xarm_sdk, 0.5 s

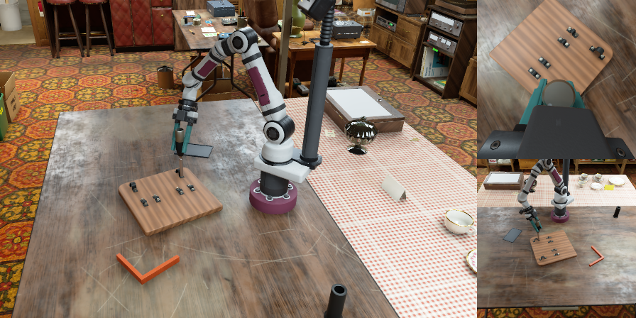R 99 -340 153, 48 8 -87, 17 -99 0, 32. Camera 1142 506 932, -74 -42 -52, -51 86 3
arm.set_servo_cartesian([99.1, -339.5, 152.8, 179.9, -29.2, 10.0])
arm.set_gripper_position(339)

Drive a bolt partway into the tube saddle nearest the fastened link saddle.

arm.set_servo_cartesian([99.1, -339.4, 164.8, 180.1, -29.3, 9.9])
arm.set_gripper_position(1)
